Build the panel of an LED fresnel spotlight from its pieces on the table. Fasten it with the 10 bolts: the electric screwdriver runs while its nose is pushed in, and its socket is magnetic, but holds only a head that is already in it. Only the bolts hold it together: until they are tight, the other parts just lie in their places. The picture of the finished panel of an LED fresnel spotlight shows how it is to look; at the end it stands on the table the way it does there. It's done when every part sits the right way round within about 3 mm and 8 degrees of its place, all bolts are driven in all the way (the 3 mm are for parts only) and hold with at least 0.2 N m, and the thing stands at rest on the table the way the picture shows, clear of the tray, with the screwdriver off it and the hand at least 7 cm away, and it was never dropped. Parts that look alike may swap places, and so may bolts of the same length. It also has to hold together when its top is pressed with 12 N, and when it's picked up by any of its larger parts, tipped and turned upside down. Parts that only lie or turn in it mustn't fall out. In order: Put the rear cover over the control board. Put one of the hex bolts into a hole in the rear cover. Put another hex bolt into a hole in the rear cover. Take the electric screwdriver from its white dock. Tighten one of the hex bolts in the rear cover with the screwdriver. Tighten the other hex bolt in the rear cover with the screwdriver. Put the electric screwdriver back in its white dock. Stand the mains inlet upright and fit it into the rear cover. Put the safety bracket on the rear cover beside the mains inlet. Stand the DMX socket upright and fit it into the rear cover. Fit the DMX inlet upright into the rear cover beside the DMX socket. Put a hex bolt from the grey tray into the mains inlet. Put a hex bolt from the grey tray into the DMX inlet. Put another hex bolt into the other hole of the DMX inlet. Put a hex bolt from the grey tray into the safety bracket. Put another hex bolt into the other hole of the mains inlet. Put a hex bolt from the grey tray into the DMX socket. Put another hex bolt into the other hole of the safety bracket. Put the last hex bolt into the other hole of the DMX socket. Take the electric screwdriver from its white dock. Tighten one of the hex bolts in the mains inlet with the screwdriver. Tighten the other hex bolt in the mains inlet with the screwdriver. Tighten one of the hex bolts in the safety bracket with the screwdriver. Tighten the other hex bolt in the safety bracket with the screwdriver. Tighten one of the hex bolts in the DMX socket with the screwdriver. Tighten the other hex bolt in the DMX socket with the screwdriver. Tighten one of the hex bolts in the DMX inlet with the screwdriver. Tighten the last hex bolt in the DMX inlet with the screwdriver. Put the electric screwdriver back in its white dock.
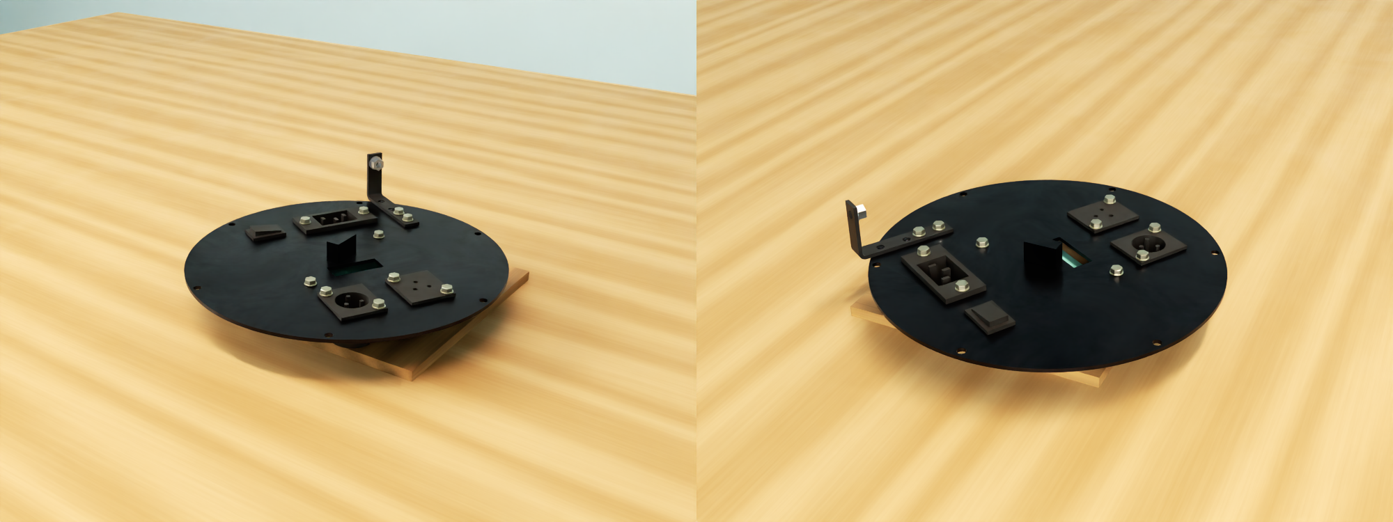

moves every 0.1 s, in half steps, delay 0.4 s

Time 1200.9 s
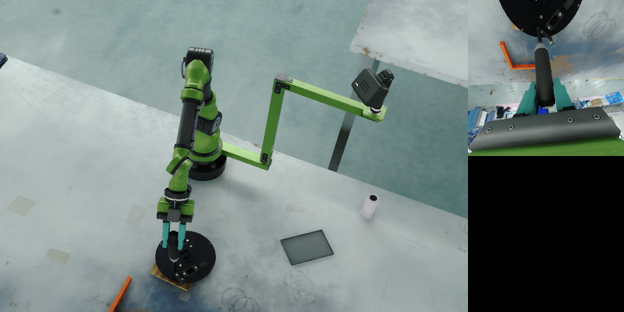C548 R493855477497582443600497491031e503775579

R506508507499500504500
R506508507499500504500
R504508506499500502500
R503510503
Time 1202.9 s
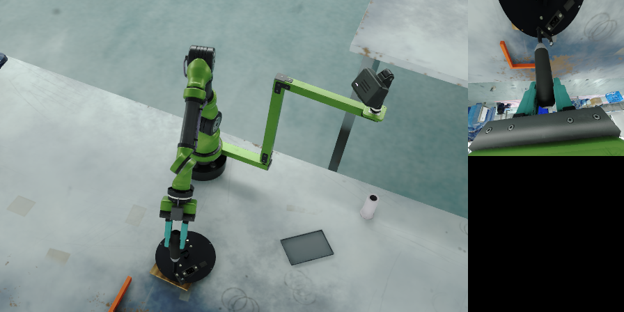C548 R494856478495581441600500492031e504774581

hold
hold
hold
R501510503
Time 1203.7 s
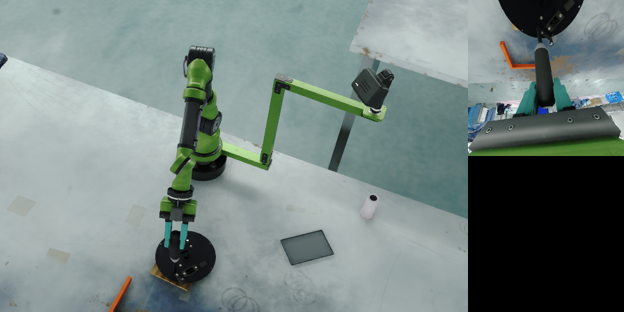C548 R494856478495581442600500491031e504775580

hold
hold
hold
R502512501
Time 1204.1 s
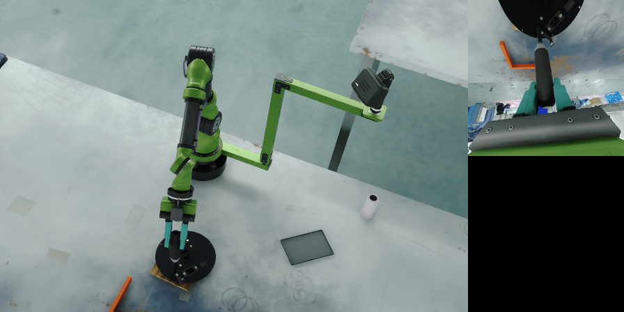C548 R494856478495581441600500492031e504775581

hold
hold
hold
hold
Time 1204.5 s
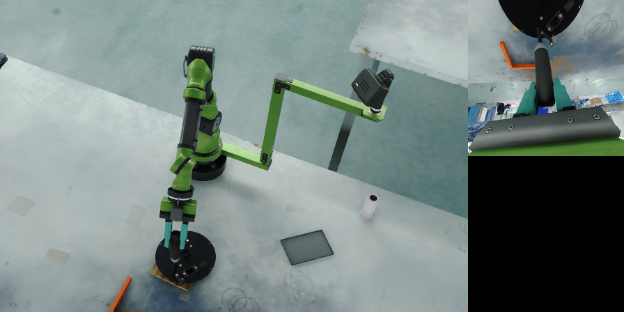C548 R494856478495581441600500492031e504775581

hold
hold
hold
hold
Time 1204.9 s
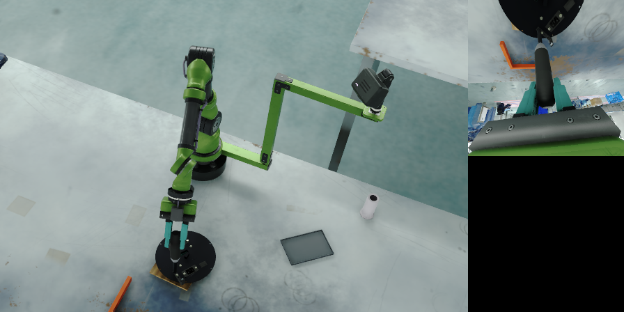C548 R494856478495581442600500492031e504775580

hold
hold
hold
hold
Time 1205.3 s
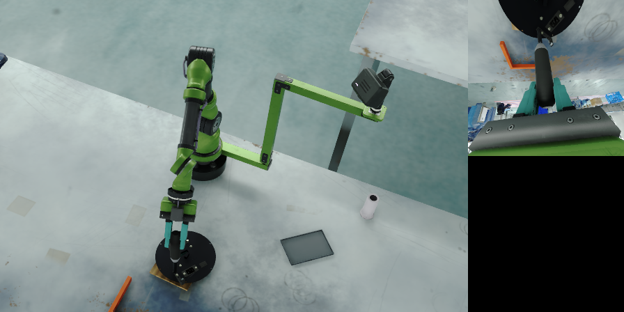C548 R494856478495581442600500491031e504775580

hold
hold
hold
hold
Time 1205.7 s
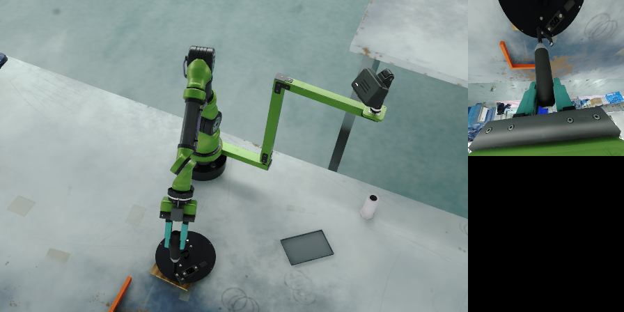C548 R494856478495581442600500491031e504775580

hold
hold
hold
hold
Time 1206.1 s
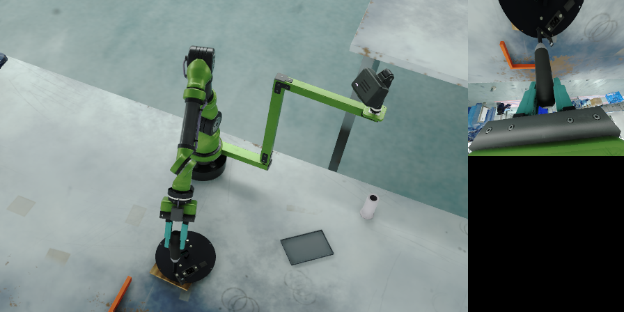C548 R494856478495581442600500491031e504775580

hold
hold
hold
hold
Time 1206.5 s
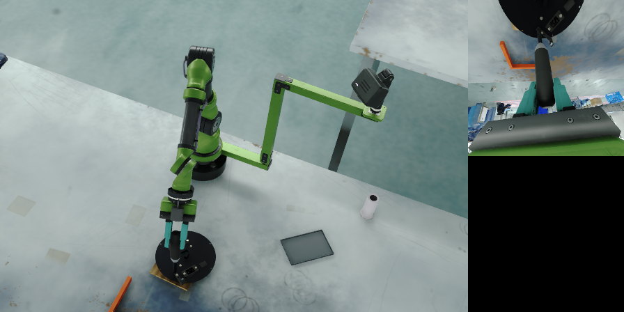C548 R494856478495581442600500491031e504775580

hold
hold
hold
hold
